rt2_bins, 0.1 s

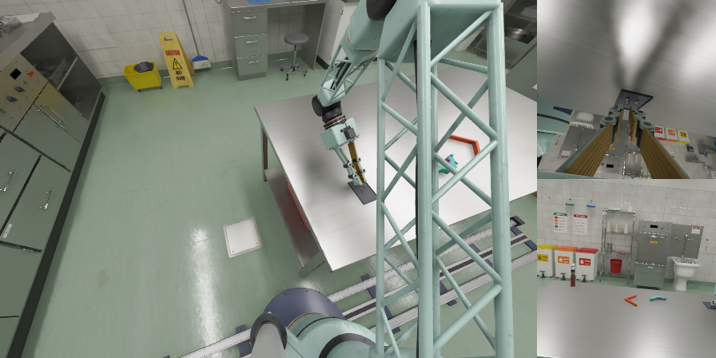R 599 218 50, -28 -77 -57, 94 -34 0, 13. Base. Head 38 56. Camera 36 254 666, 44 35 -83, 62 -79 0

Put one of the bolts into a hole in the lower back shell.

0 128 128 125 128 128 128 236 128 128 128 128 128
